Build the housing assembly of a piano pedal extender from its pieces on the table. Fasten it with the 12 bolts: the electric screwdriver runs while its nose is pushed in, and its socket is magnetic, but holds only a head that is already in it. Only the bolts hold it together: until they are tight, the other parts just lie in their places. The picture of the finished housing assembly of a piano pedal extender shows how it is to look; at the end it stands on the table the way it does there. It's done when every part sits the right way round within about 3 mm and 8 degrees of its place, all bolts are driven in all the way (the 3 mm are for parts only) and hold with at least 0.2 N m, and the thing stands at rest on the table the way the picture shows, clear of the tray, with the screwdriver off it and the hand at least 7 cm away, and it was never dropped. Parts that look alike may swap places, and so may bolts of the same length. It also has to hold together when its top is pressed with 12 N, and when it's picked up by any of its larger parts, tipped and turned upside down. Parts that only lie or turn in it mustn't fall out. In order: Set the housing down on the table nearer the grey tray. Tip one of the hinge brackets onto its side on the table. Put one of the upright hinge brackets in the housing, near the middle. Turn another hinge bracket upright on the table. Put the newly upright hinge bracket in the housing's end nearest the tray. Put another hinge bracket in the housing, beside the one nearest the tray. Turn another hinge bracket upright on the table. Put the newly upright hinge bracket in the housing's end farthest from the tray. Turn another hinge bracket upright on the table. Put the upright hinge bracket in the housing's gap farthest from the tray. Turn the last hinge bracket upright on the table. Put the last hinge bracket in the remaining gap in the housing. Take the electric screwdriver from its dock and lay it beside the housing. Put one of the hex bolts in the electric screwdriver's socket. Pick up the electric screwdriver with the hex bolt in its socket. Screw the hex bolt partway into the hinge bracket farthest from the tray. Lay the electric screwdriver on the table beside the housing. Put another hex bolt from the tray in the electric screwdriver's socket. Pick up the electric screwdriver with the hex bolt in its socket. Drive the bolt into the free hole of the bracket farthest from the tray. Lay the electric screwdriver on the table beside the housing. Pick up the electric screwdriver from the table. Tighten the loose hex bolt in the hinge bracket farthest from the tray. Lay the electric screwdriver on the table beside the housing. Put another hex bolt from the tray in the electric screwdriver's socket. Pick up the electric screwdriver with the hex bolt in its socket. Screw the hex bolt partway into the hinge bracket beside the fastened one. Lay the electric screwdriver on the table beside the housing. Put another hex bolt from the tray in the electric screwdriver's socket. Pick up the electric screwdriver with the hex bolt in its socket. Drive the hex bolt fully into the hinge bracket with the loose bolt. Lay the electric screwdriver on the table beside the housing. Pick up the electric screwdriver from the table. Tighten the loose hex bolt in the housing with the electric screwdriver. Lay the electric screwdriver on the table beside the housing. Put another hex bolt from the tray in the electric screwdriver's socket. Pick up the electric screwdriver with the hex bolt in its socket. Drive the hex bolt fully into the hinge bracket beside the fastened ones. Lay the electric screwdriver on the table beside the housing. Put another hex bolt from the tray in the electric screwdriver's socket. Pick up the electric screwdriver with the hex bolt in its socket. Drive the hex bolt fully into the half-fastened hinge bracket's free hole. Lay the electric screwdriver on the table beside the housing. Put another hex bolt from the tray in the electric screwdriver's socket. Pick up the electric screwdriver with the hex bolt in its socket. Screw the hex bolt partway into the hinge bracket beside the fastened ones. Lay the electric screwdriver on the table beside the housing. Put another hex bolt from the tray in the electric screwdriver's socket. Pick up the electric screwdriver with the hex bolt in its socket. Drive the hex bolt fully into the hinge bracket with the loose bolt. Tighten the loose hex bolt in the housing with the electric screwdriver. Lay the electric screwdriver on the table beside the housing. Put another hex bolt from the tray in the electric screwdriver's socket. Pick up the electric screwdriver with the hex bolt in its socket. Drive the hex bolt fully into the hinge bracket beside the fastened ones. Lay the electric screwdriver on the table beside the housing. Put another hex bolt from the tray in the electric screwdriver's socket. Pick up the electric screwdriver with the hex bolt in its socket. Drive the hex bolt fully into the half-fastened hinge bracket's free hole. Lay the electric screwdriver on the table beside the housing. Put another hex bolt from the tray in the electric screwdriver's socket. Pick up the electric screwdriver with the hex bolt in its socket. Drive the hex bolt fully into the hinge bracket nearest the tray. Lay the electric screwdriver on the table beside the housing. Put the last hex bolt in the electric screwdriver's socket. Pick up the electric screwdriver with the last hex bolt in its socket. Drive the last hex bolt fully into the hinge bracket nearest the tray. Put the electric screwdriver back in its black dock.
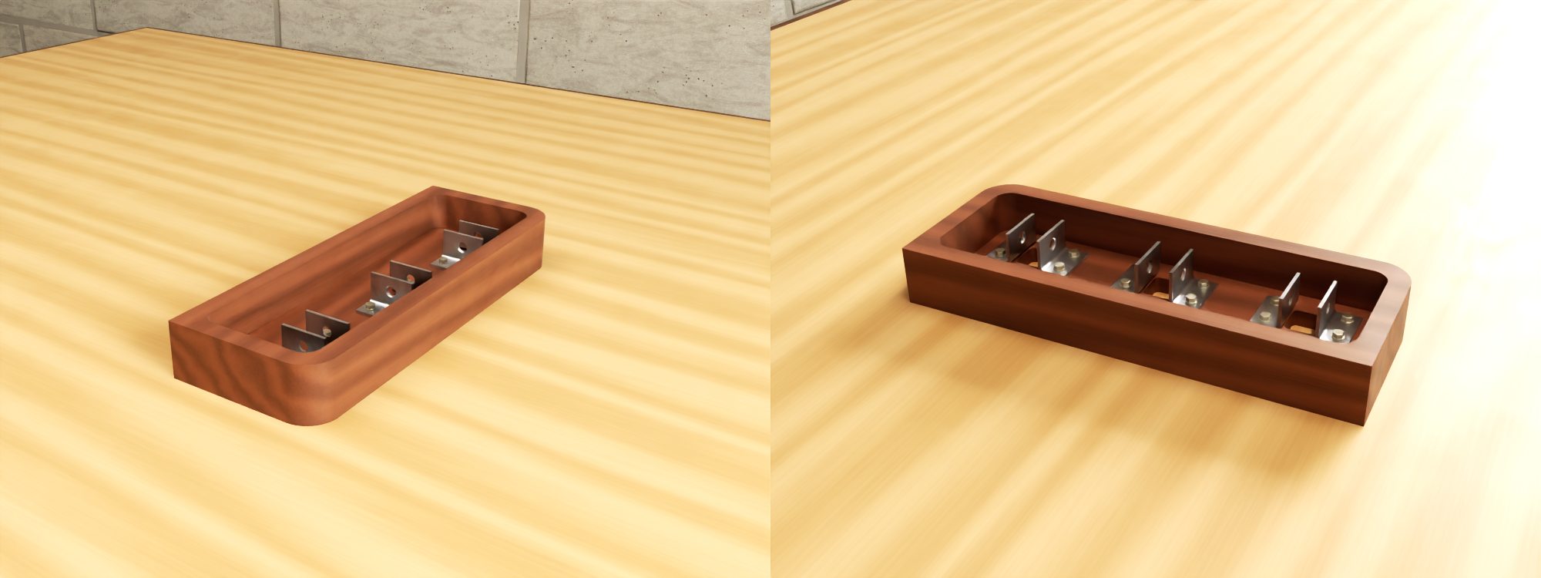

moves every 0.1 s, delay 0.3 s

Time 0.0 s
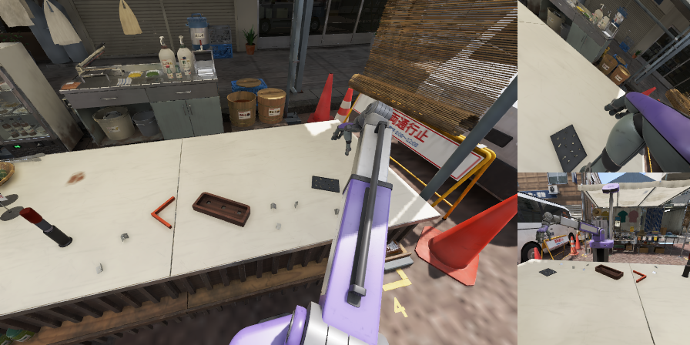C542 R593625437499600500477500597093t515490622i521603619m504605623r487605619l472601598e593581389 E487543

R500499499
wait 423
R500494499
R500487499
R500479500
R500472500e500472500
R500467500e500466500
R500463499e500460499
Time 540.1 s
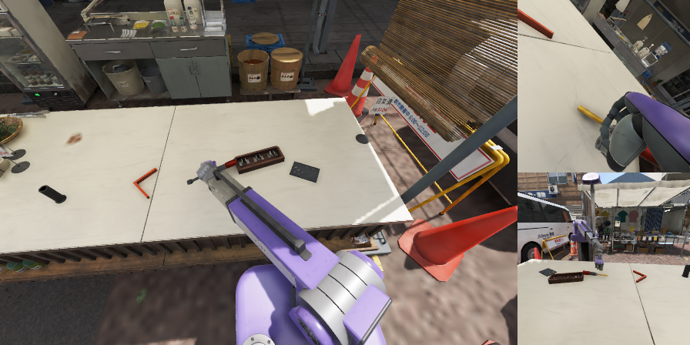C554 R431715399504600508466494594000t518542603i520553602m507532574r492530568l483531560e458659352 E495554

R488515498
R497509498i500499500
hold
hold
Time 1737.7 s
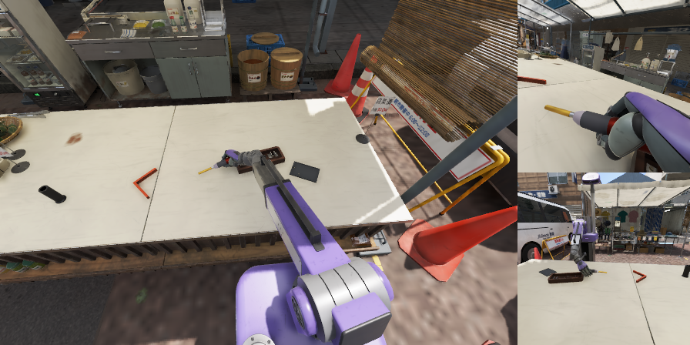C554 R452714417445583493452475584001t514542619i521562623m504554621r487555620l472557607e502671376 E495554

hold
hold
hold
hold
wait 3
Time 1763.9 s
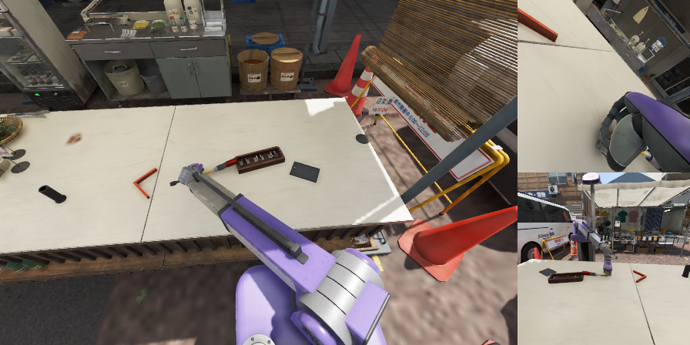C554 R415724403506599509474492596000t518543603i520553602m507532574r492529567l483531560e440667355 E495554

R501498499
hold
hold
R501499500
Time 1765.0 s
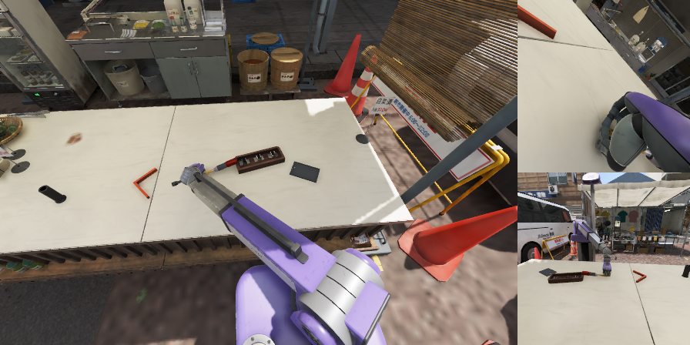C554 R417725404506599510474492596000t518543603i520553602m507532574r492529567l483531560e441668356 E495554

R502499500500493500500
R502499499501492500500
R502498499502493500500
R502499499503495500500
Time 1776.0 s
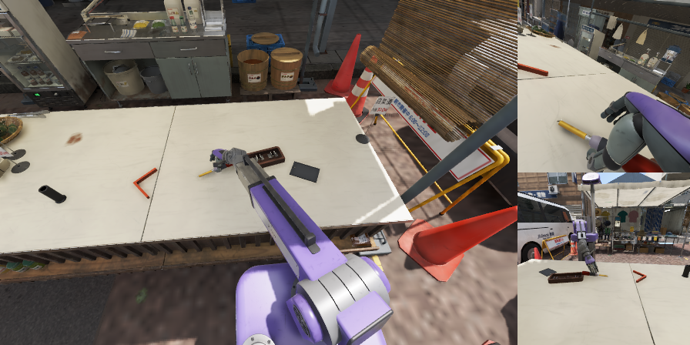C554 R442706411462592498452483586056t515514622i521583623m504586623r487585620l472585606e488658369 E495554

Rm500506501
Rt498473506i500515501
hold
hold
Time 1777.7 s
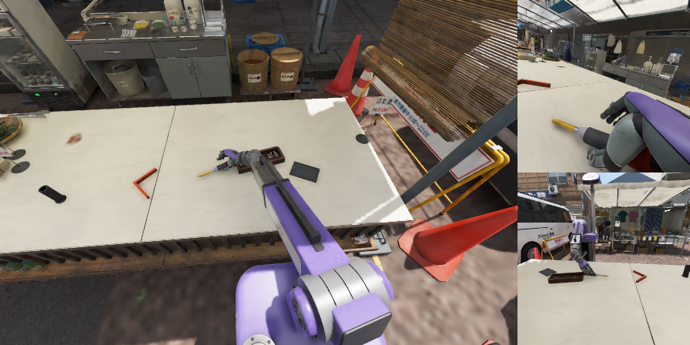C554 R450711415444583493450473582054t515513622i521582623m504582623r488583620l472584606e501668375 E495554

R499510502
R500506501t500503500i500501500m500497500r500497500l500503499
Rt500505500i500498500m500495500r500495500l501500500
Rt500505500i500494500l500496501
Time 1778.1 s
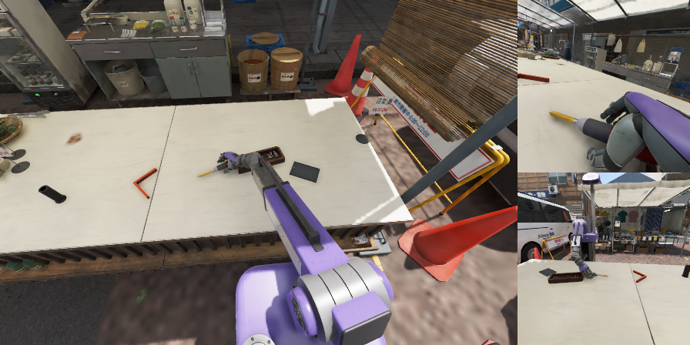C554 R449717417444583493450473582054t515513622i521582623m504582623r488583620l472584606e500674377 E495554

Rm500496500r500496500l500496501
Ri500500499l500495501
Ri500501500l500497501
Ri500499500
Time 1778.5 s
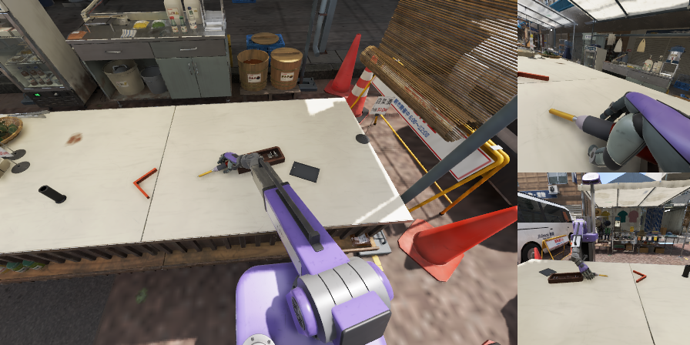C554 R449718417445583493450474582046t515517622i521579623m504578623r488579620l472582606e500675378 E495554

Ri500497500m500499500
Rt500506498i500493499m500498499
Rt500501500i500499500m499500500
Rt500502500i500497500m500497500r500497500l500497500
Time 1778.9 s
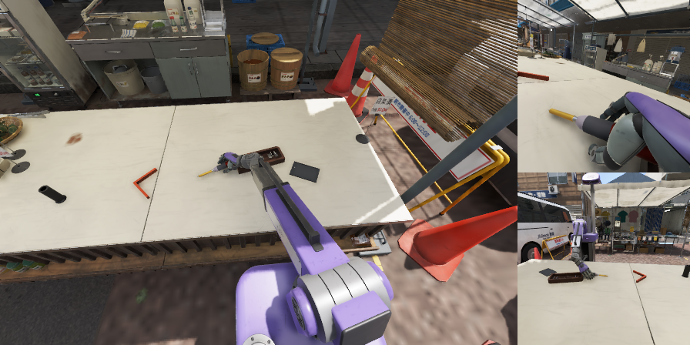C554 R449718417445583493450474582044t515519622i521578623m504576623r488577620l472579607e500675378 E495554

Rt500503500i500496500m500496500r500494500l500495501
Rt500504500m500495500l500495501
Rt500502500i500499500m499500500
Rt500506499i500497500m500499500l500498500
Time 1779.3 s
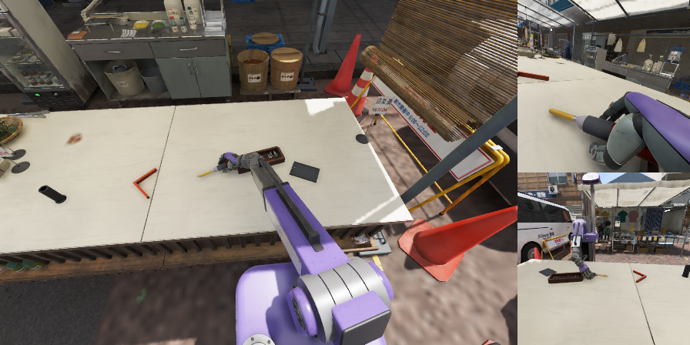C554 R449718417445583493450474582038t515521622i521574623m504574623r488575620l472577607e500675378 E495554

Rt501512497i500494499m500498499
Rt501514496i500492499m501496499
Rt499496501i500502500m500499500
Rt499493502i500502501m500499501r500496500l500497500
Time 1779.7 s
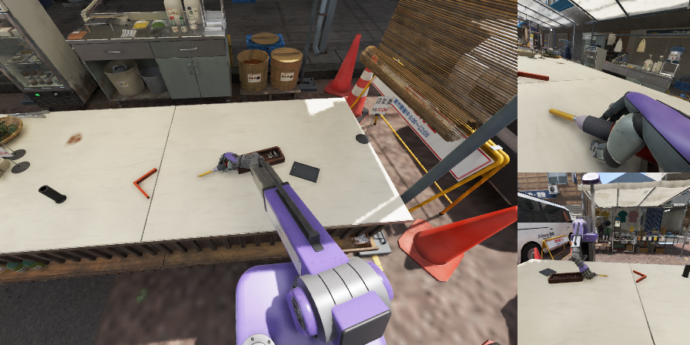C554 R449718417445583493450474582030t515526621i521570623m504572623r488571620l472573608e500675378 E495554

Ri500505501m500497501r500495500l500495500
Rt500497501m500494500r500494500l500494500
Rm500495500r500494500l500494500
Rm500495500r500494500l500494500
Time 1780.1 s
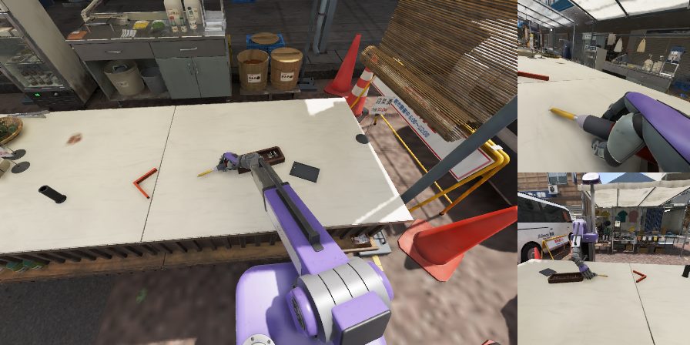C554 R449718417445583493450474582027t515526621i521568623m504569623r488569620l472571608e500675378 E495554

Rt500502500i500497500m500501500r500497500l500497500
Rt501508498i500494499m500499499r500498500l500498500
Rt501514496i500491498m500498499
Rt502516495i500491498m500496499
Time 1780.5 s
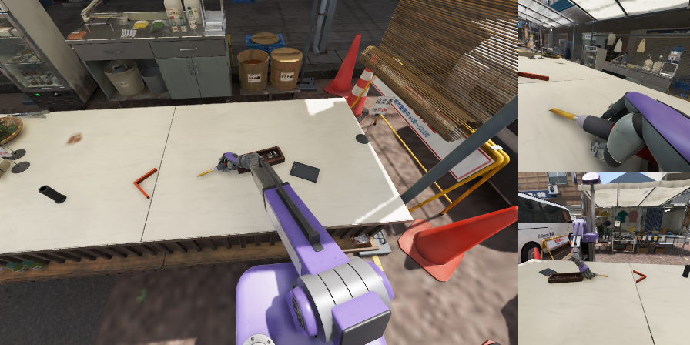C554 R449718417445583493450474582027t515525622i521570623m504563623r488562620l472564608e500675378 E495554

Rt501511497r500499500l500499500
R501498500
Rt501510497i500494499m500499500r500499500l500499500
Ri500493499m500498500r500498500l500498500
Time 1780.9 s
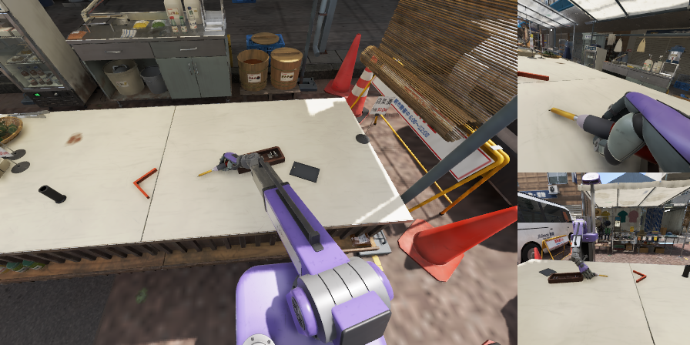C554 R449718417445583493450474582014t515533620i521564622m504561622r488561620l472563608e500675378 E495554

hold
Rt501511497i499492499m500498500l500498500
Ri499491498r500499500
Rt501512496m500498500r500498500l500498500
Rt502513496i500489498l500498500
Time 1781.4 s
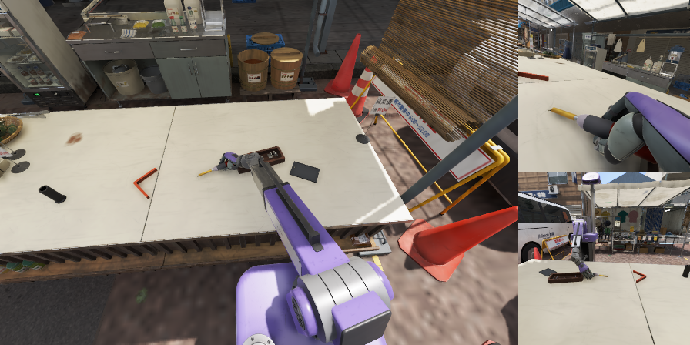C554 R449718417445583493450474582013t515533621i521565623m504558622r488558620l472560608e500675378 E495554

Ri500490498r500498500
Rm500499500
hold
hold
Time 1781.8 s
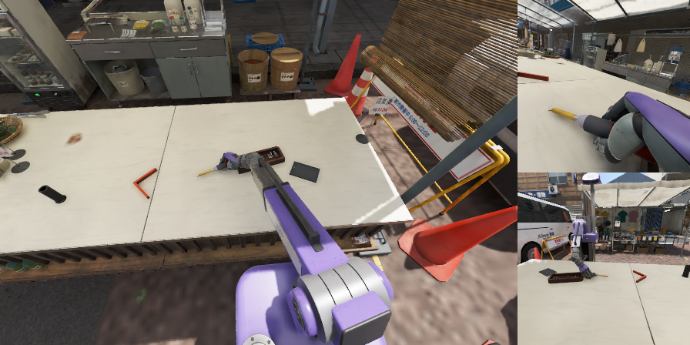C554 R449718417445583493450473582012t515534621i521564623m504556622r488557620l472558608e500675378 E495554

Rt502514495
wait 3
R502495495
R505490490501499501500
R508484484
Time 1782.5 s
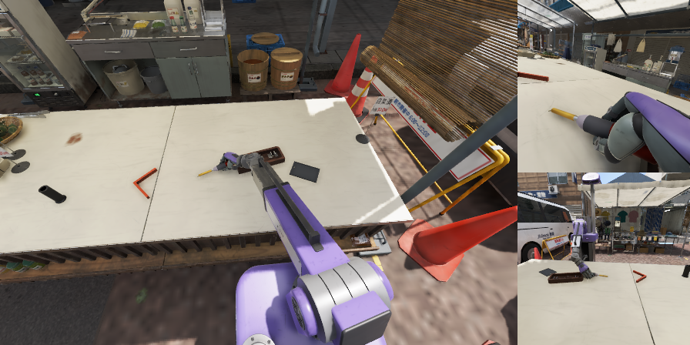C554 R449718417445583493450473582012t515533621i521564623m504556622r488556620l473558608e500675378 E495554

R510481482502498502500
R508485483501498502500
R506493487t504514495
R503499492
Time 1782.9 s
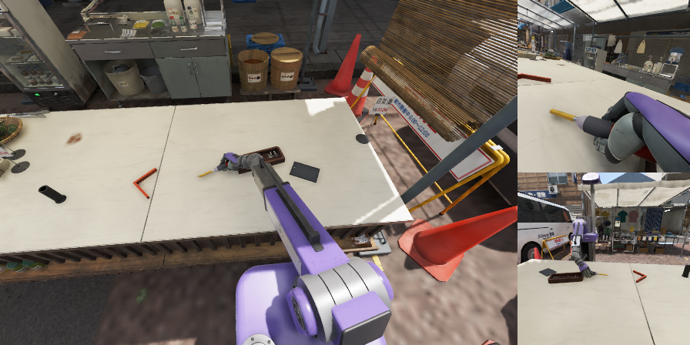C554 R450715414444583493450472582012t514533621i521563623m504556622r488556620l473558608e502673374 E495554

hold
hold
R501498499
hold
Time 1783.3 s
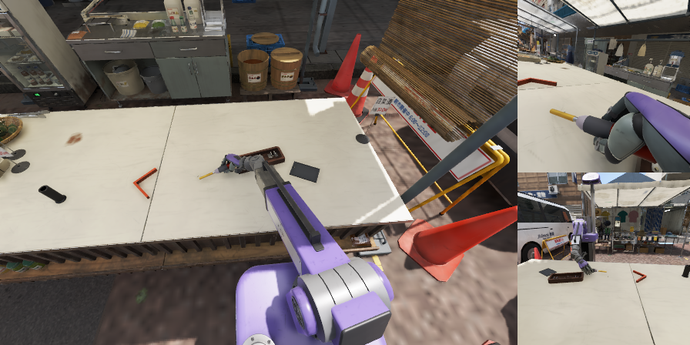C554 R452712409443582493449471581012t514533621i521563623m504556622r488556620l473558608e504671370 E495554

hold
hold
hold
Rt504514495
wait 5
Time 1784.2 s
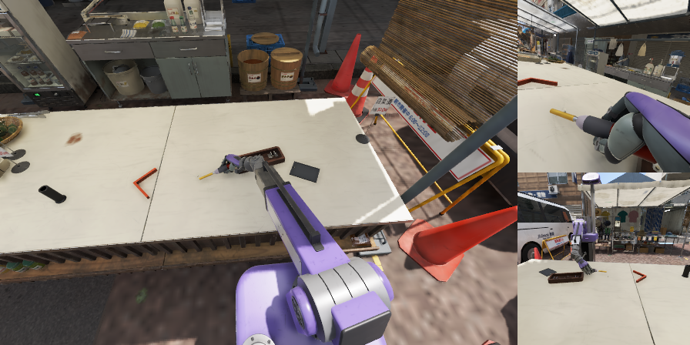C554 R452712409443582493449471581012t514533621i521563623m504556622r488556620l473558608e504671370 E495554

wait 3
Rt504514495
hold
hold
Ri499491498
R501501500500501500500
R501506500499502500500
R501509499499502500500
R501509499
R501507499
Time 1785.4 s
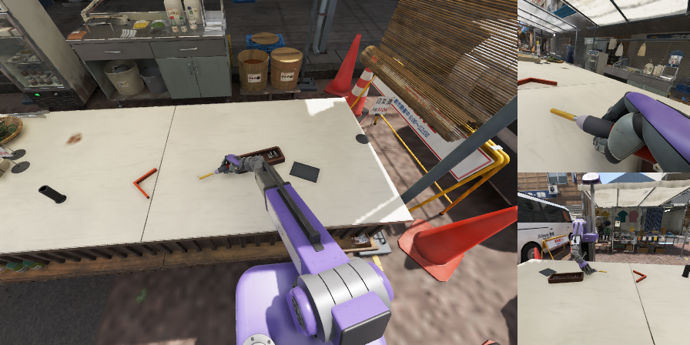C554 R452713409443582493449471581012t514533621i520564623m504556622r488556620l473558608e504671370 E495554

R501505499t504513495i500492498
R501502499t502506498i500497499
R501500499t500499500i500501500
Rm500501500r500501500l500501500
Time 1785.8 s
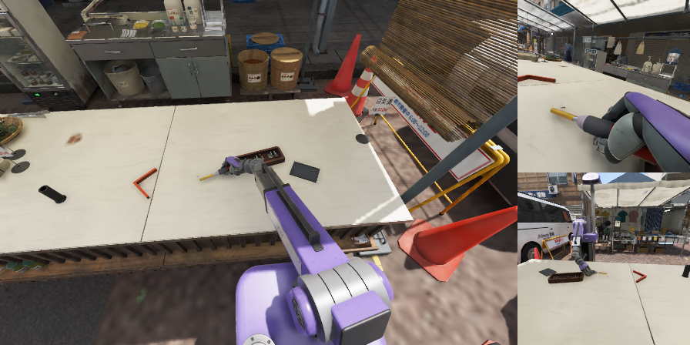C554 R452717409443582493450472582012t514533621i520564623m504556622r488556620l473558608e504674369 E495554

hold
Rt501500500i500501500m500502500r500502500l500502500
Rt501499500i500502500m500503500r500503500l500503500
Rt501498500
Rt500500499i500499500m500501500r500501500l500501500
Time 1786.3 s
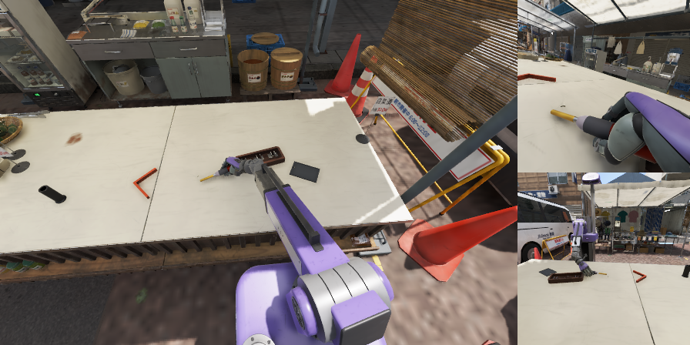C554 R452718409443582493450472582015t514531622i520565623m504556622r488557620l473558608e504675370 E495554

Rt500497500i500502500m500503500r500503500l500502500
Rt500494500i500506500m500510501r500508500l501506500
Rt500491501i500509500m500514501r500513500l500511500
Ri500509500m500513501l499514499
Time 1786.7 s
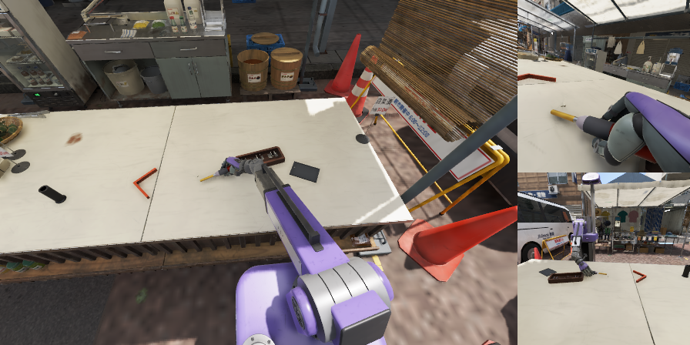C554 R452718409443582493450472582018t514530621i520567623m504559622r488559620l473561608e504675370 E495554

Ri501503499r500509500l499511499
Rt501498500
hold
hold
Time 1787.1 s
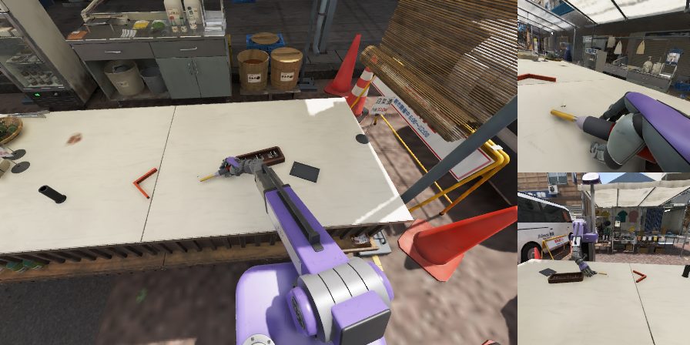C554 R452718409443582493450472582038t514521622i520576624m504573623r488571620l473573608e504675370 E495554

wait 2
Rt500496500i500504500m500504500r500504500l500504500
R501498500t500493500i500507500m500507500r500508500l500507499
hold
Rm500504500
Rt500498500
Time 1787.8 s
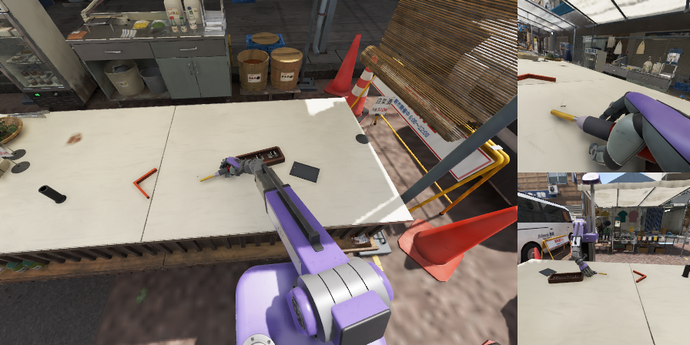C554 R452718409443582493450472582043t515519622i521577623m504577623r488577620l472579607e504675370 E495554

hold
hold
hold
R501497499
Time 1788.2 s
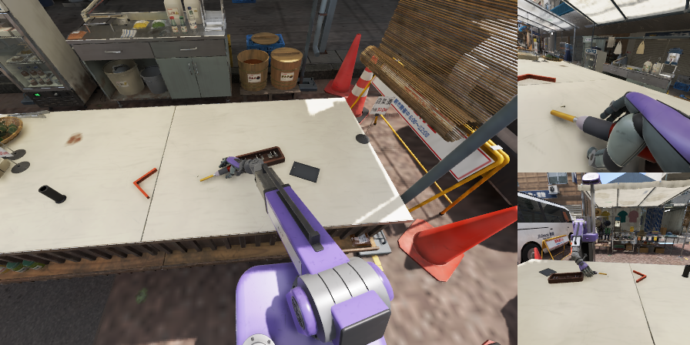C554 R452717409443582493450472582054t515513622i521582623m504582623r488583620l472584606e504675370 E495554

R501493498
R502487496
R504480494
R505473494
R504468496
R502470498
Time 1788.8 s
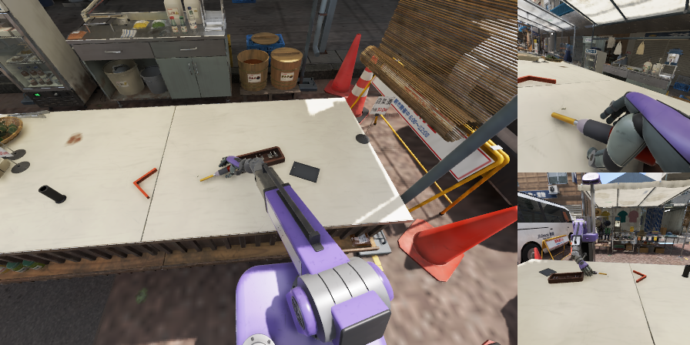C554 R452714408443582493450472582054t515513622i521582623m504582623r488583620l472584606e504673369 E495554

R501481499
hold
hold
hold
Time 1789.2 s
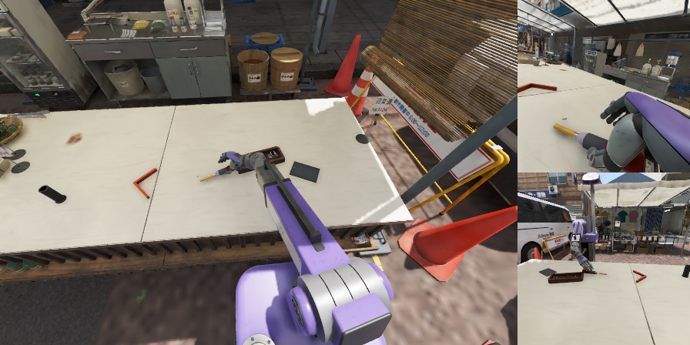C554 R454704407443582494450472582054t515513622i521582623m504582623r488583620l472584606e505664367 E495554

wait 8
Ri500501500
Rt500495501i499506500m500491498r500496499l500499500
Rt500487501i497514498m500475489r500480494l501488501
Rt500481500i495518496m501462475r502462481l505468495
Rt500482499i495516496m502465470r503456466l508455478
Rt500488499m502479476r501469468l507462469
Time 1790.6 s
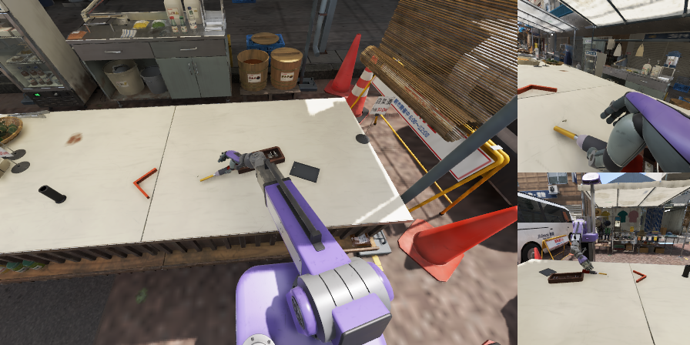C554 R453703407443582493450472582055t515512622i521583623m504580623r488582620l472584606e505663367 E495554

Rm501492487l504481473
Rm501497493l502495485
Rr501499497l502498494
Rm500499498r501499497l502498496
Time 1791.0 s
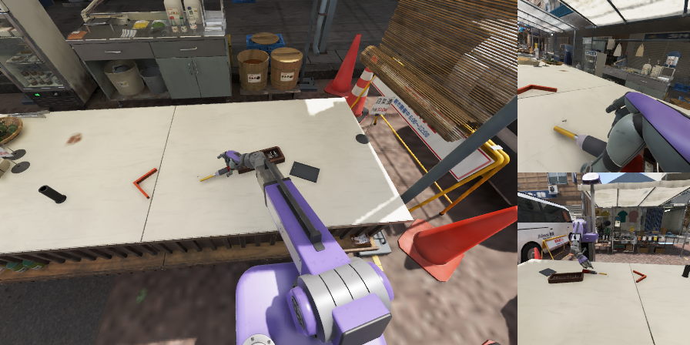C554 R453703407443582493450472582064t515492622i516603619m506539593r489536590l479540590e505663367 E495554

R499499499500499499500t500502500i500498501r501499496l502498496
R489500500499497496500t500506500i500495502r500499497
R479501501499493492500t500509500i500492502
R471502502499490489500t500511500i500491503
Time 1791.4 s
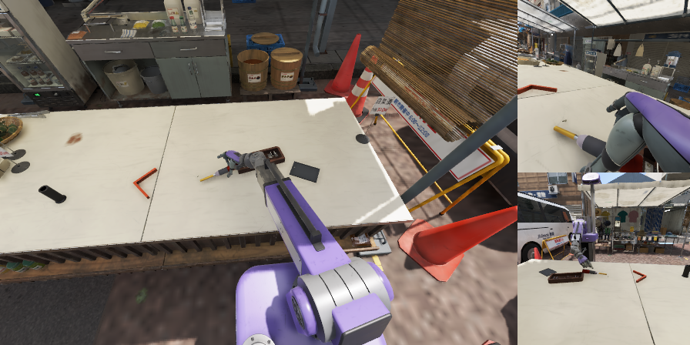C554 R453703407443582493450472582065t515490622i515604618m506537587r491532581l481533574e505663367 E495554

R471504503499488486500t500510499i499491501
R472506502499488485500t500511492i499491496
R474507502500487484500t500511487i500491491
R477509501501487484500t500509487i501490486
